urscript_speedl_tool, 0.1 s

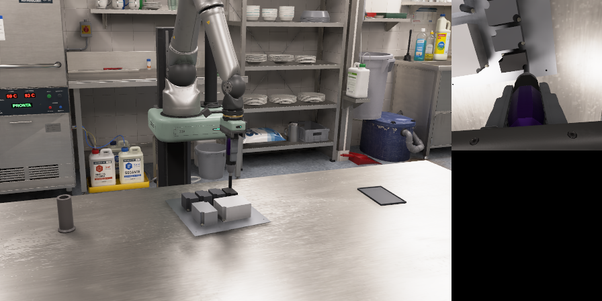R 25 445 1420, -2 100 -5, -34 4 94, 31. Base. Camera 595, 0 29 96, 100 -2 0

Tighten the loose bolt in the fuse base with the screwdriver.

speedl(in_tool([0.005, -0.002, 0.006, 0.00, 0.00, 0.04]), a=5)
rq_move(255)
set_base([0.000, 0.000, 0.00])
